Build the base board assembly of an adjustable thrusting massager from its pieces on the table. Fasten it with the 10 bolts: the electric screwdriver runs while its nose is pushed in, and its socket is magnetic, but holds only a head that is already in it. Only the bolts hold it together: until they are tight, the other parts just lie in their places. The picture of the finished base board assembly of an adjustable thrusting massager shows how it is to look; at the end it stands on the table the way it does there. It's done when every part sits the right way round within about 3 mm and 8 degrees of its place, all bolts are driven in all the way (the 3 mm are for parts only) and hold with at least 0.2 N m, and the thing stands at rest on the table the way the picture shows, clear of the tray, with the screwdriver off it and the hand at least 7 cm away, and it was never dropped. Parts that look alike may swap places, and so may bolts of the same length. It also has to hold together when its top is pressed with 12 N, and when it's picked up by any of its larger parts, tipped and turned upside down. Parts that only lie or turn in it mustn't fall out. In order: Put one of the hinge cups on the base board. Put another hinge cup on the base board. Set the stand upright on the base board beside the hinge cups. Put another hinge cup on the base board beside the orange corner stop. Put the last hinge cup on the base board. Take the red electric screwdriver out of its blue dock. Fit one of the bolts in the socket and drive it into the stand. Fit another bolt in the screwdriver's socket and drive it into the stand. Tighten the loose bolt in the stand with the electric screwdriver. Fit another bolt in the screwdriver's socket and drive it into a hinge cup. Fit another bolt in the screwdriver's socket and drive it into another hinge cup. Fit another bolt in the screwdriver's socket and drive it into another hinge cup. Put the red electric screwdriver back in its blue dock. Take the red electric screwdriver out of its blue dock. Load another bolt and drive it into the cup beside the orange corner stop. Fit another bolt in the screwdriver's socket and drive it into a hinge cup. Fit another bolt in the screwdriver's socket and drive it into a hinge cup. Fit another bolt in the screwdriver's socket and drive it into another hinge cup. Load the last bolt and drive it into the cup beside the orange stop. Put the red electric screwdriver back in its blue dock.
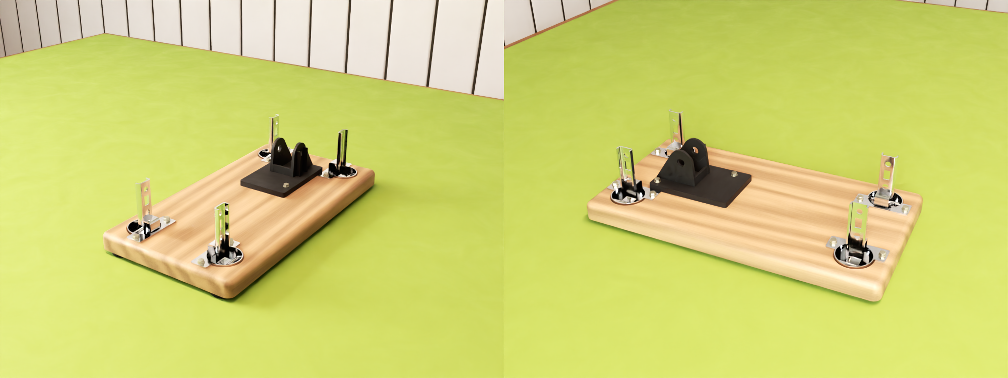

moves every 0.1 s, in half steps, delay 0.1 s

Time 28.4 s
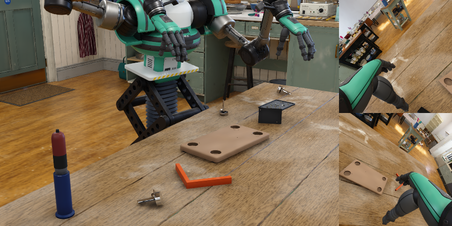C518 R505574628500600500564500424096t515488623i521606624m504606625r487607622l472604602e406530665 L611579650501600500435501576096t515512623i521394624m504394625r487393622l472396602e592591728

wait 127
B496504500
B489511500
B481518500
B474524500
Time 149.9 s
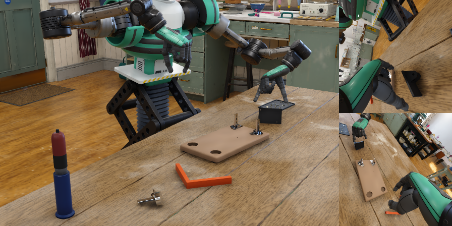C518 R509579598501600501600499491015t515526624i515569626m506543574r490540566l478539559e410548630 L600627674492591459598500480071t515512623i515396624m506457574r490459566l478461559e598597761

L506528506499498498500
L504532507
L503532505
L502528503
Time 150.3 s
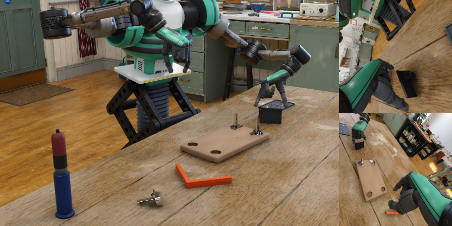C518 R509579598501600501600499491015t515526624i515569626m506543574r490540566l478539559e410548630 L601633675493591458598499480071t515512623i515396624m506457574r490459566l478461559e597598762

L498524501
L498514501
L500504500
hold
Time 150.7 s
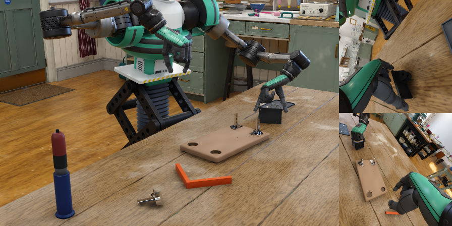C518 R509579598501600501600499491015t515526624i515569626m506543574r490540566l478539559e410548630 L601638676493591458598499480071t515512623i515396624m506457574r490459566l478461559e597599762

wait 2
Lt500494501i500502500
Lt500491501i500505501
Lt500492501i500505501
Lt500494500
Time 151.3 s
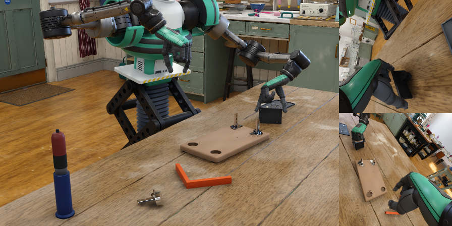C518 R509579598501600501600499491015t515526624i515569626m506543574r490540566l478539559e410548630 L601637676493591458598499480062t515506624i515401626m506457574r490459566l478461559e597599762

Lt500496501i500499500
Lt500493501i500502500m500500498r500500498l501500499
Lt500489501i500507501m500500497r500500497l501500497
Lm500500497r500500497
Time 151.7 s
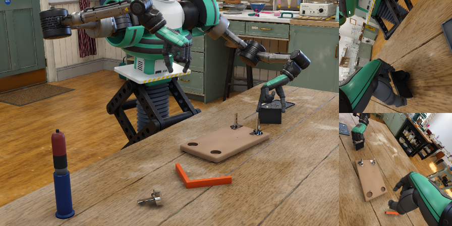C518 R509579598501600501600499491015t515526624i515569626m506543574r490540566l478539559e410548630 L601637676493591458598499480055t515500625i515405627m506457573r490459565l479461559e597599762

Lt500490501i500508501m500500497r500500497l501500497
Lm500500497r500500497
Lt501493500i501505500m500500497l500500498
Lm500500497r500499497l500500498
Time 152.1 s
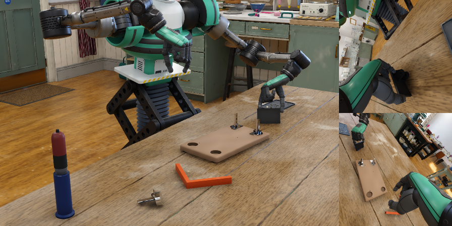C518 R509579598501600501600499491015t515526624i515569626m506543574r490540566l478539559e410548630 L601637676493591458598499480046t515494626i515410627m506457569r490460561l480461555e597599762

Lm500500497l500500498
Lt500493500i500506500m500500497r500499497l500499498
Lt500493500m500500497
Lt500492500m500499498r500499498l500499499
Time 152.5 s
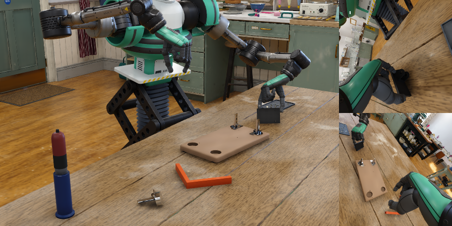C518 R509579598501600501600499491015t515526624i515569626m506543574r490540566l478539559e410548630 L601637676493591458598499480044t515493625i515412627m506457565r490459558l479460552e597599762

Li500505500l500499499
Li500505500m500499499r500499499
Lt500492500i500505500
Ll500499500
Li501505499
Lt501492499
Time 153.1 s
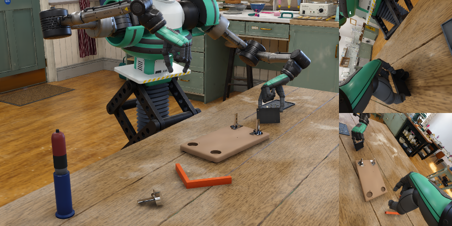C518 R509579598501600501600499491015t515526624i515569626m506543574r490540566l478539559e410548630 L601637676493591458598499480042t515492625i515414627m506455563r490457556l478458551e597599762

Lt501491499i501506499
Lt500489498i500509499
Lt500488499i500510499
Lt501487499i501510499
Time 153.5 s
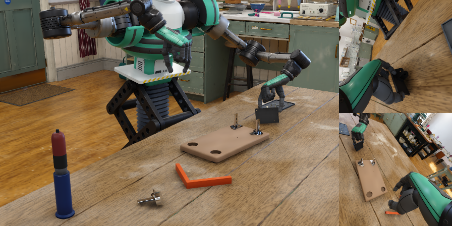C518 R509579598501600501600499491015t515526624i515569626m506543574r490540566l478539559e410548630 L601637676493591458598499480034t515486624i515419625m506455563r490457556l478458551e597599762

Lt501487499i501510499
Lt501487498
Lt501487498
hold
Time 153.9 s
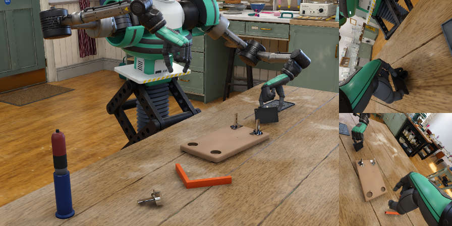C518 R509579598501600501600499491015t515526624i515569626m506543574r490540566l478539559e410548630 L601637676493590458598499481027t515482624i516426625m506455563r490457556l478458551e597599762

Lt500490499i500507499
L500498500500500500500t500493499i500506499
Lt500494499i500506499
Lt500495499i500505499
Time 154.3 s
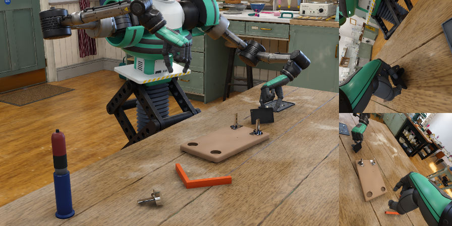C518 R509579598501600501600499491015t515526624i515569626m506543574r490540566l478539559e410548630 L601637676493591458598499480007t516467622i516436624m506455563r490457556l478458551e597599762

Lt500496500
Lt500496500i500504500
Lt500496500
Lt500496499i500504499
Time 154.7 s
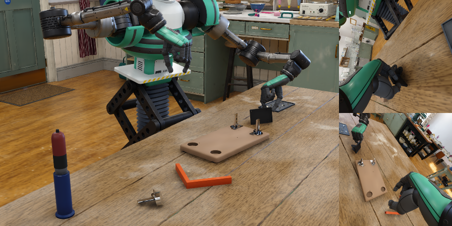C518 R509579598501600501600499491015t515526624i515569626m506543574r490540566l478539559e410548630 L601637676492591458598499480000t516462622i516440623m506455562r490457556l478458551e597599762

L500498500t500496499i500504499
L500484500t500496499
L500464500500496500500i500503500
L498464501500486500500t500498500
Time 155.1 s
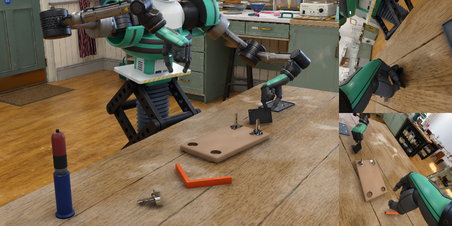C518 R509579598501600501600499491015t515526624i515569626m506543574r490540566l478539559e410548630 L601636675492591458598499480000t516458621i516444623m506455562r490457556l478458551e597599762

L496480500500474500500t500498500i500503500
L500512500500506500500t500497499i500503499
L503516501t500496499i500504499
Li501504499
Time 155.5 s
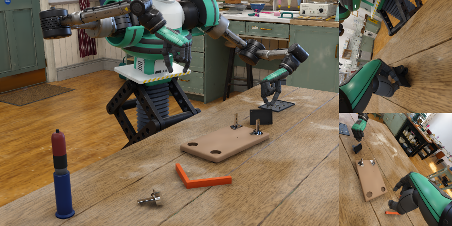C518 R509579598501600501600499491015t515526624i515569626m506543574r490540566l478539559e410548630 L601632676495591458599499487000t516457622i516445623m506455562r490457556l478458551e597598764

hold
Li501504499
Lt500496499i500505499
Li500505498
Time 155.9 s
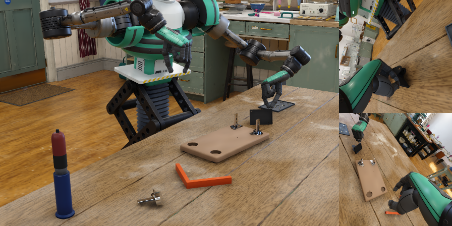C518 R509579598501600501600499491015t515526624i515569626m506543574r490540566l478539559e410548630 L601633675493591458598499482000t516457622i517445624m506455562r490457556l478458551e597598763

Lt501495499
Li501505498
hold
hold
Lt500495498
hold
Li501506498
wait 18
L500498500t500496498i500505498
L500488500t501492497i501509497
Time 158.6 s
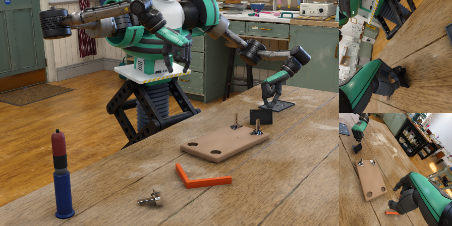C518 R509579598501600501600499491015t515526624i515569626m506543574r490540566l478539559e410548630 L601633675493591458598499482000t516456622i517445624m506455562r490457556l478458551e597598763

L502476499t501491496i502510496
L502476499t501495498i501506498m500500502r500500502l500501501
L500486500t500503501i500499500m500501507r500503503l501501502
L500492500t499515502i498489501m500501506r500503506l501502507
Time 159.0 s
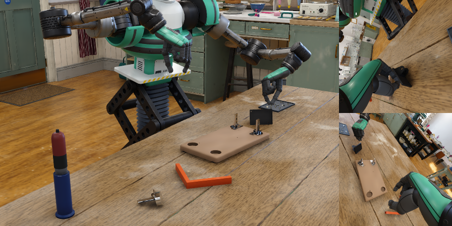C518 R509579598501600501600499491015t515526624i515569626m506543574r490540566l478539559e410548630 L601630675493591458598499482000t516457622i517446624m507456564r490458557l478459552e598597762

L500494500t500510502i499494502m500501508r500501507l500502504
L500494500t500511501i499491501l500501502
L500494500t500504500i499497500m500500504r500499503l500500502
L500494500t500508500i500493500r500500502
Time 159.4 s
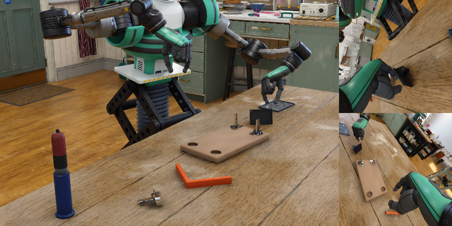C518 R509579598501600501600499491015t515526624i515569626m506543574r490540566l478539559e410548630 L601629675493591458598499482008t515470624i515436625m507457573r490460564l478461556e598597762

Lt500502500i500498500
L498496501t500506500i500494500l500500501
L499494503t500502500i500498500l500500501
L501494502t500507500i500493500
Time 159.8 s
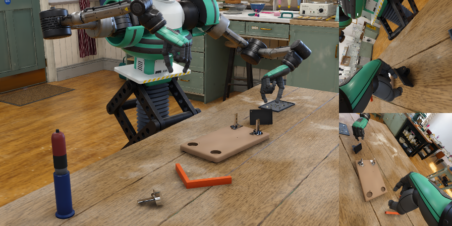C518 R509579598501600501600499491015t515526624i515569626m506543574r490540566l478539559e410548630 L601628675493591458598499482017t515475624i515431625m507457574r490460566l478460559e598597762

L500496500t500503500i500498500
L499496498t500507500i500493500
L500496500t500511500i500490500
L500496500t500515500i500485500
